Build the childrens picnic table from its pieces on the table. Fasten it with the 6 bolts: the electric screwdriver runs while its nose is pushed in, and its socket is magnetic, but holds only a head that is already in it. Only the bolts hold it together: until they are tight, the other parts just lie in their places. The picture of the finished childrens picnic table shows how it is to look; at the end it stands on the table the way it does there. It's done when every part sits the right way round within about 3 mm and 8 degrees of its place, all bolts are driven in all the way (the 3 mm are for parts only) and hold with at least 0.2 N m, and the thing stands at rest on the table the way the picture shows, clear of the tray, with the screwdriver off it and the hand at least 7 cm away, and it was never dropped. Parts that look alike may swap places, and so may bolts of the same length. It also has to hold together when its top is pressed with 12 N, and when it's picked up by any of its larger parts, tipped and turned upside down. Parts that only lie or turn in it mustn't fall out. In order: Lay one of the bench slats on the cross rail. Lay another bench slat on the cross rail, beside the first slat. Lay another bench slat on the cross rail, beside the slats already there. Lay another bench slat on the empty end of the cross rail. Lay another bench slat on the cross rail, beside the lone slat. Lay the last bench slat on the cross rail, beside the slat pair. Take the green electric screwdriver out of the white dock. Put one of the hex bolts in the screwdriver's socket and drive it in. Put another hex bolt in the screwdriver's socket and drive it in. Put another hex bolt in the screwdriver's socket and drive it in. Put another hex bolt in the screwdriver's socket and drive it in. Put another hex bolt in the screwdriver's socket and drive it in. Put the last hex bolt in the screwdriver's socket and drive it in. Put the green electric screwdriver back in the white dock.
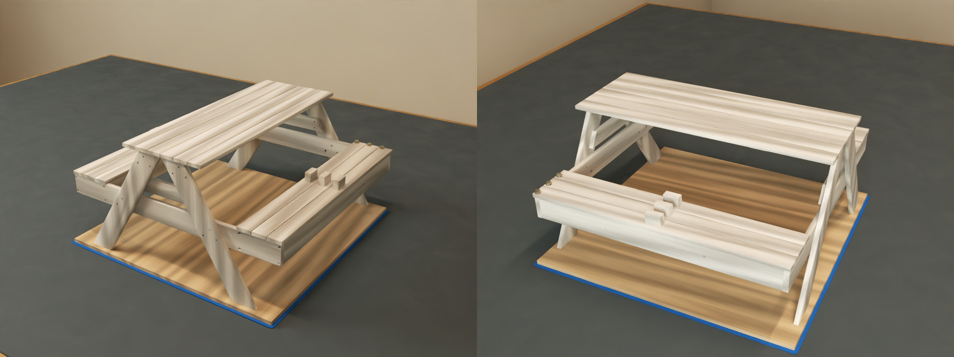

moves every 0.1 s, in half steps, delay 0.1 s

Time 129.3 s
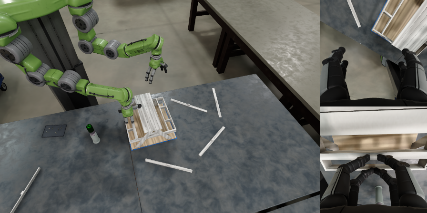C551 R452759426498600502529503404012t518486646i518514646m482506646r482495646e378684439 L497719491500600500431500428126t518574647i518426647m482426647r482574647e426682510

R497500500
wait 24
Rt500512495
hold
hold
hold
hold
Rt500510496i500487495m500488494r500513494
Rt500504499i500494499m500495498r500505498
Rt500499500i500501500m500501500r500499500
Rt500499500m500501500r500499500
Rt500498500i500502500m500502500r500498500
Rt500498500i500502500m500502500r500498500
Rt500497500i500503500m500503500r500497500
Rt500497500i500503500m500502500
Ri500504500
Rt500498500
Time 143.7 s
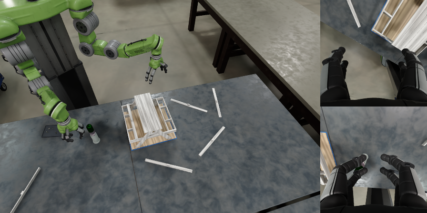C551 R385732378502600502405503468032t518476647i518524647m482524646r482476646e336690434 L496719490500600500431500428126t518574647i518426647m482426647r482574647e426682510

R410502440498548503500
R408502439498548503500
R411500439499550502500
R414500438499550502500
R414500441499548502500
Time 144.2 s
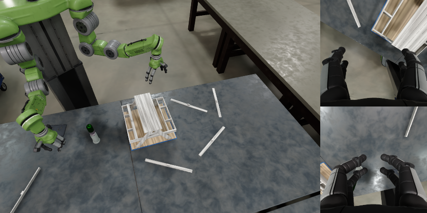C551 R363732363502600501401502511032t518476647i518524647m482524646r482476646e332691430 L496719490500600500431500428126t518574647i518426647m482426647r482574647e426682510

R413498440499548502500
R413496440499548502500
R414494441499548502500
R416498442499550502500
R416500442499550502500
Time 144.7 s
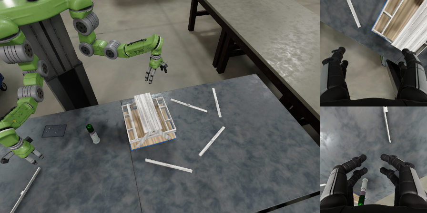C551 R341732347502600501414501552032t518476647i518524647m482524646r482476646e329691419 L496719490500600500431500428126t518574647i518426647m482426647r482574647e426682510

R413500443499548502500
R413500440499548502500
R414500438499548502500
R417510441499548502500e469492444
R422530444499550502500
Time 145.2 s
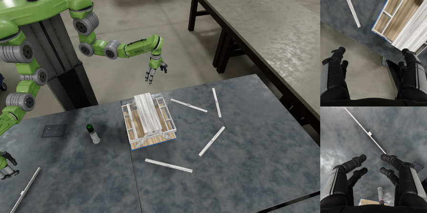C551 R319732331502600501444500583032t518476647i518524647m482524646r482476646e322689405 L496719490500600500431500428126t518574647i518426647m482426647r482574647e426682510

R435554454496550502500
R453576470496548502500e481530478
R472590484496548502500
R488596496499548502500
R497596500497548500500
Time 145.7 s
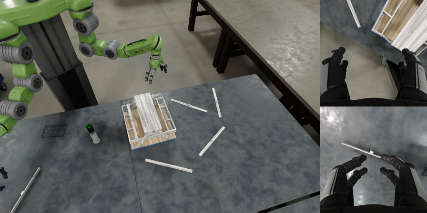C551 R304747320501600501485500599032t518476647i518524647m482524646r482476646e316693395 L496718490500600500431500428126t518574647i518426647m482426647r482574647e426683510

R503596502497546500500e502532507
R503586502497538500500
R504570501497522500500
R503548502497510500500e503506500
R503522502
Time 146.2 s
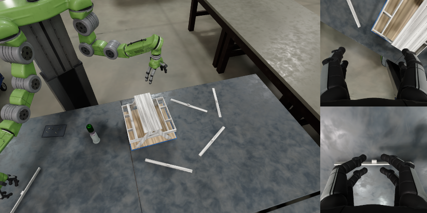C551 R304770320501600500519500598032t518476647i518524647m482524646r482476646e316700395 L496718490500600500431500428126t518574647i518426647m482426647r482574647e426682510

hold
R500500503
hold
hold
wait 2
R500498503
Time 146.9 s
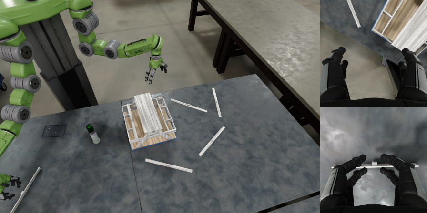C551 R304773319501600499521501598032t518476647i518524647m482524646r482476646e316700396 L496719490500600500431500428126t518574647i518426647m482426647r482574647e426682510

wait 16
R500500503
R499514504
R499530504
R499542504
R499542504499500502500
R502528501
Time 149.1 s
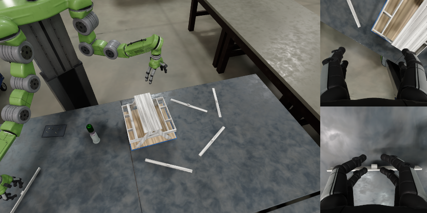C551 R304778320501600500521500598032t518476647i518524647m482524646r482476646e316701395 L496719490500600500431500428126t518574647i518426647m482426647r482574647e426682510

R507510500
R510498500
R512496501
R512498501
R512500501
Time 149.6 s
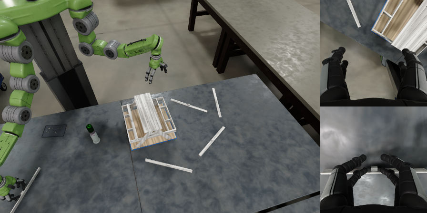C551 R306782320500600499521501598032t518476647i518524647m482524646r482476646e316702395 L496719490500600500431500428126t518574647i518426647m482426647r482574647e426682510

R512500501
R510496500
R508484499
R507472500
R516468499
